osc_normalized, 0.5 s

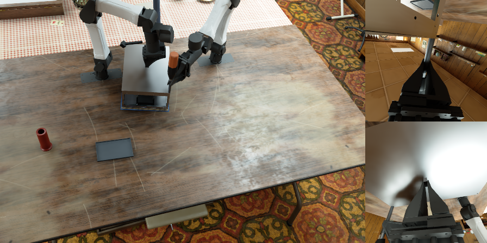R 178 -103 906, 2 17 -99, -97 25 3, 7. L 348 -40 940, 60 -79 -11, 79 61 -3, 10. Camera 1401 -410 2071, -58 25 -78, 29 95 9

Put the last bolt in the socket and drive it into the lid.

[0.037, 0.023, 0.000, -0.001, 0.000, 0.003, 1.00, 0.037, 0.026, -0.002, 0.002, -0.001, 0.004, 1.00]
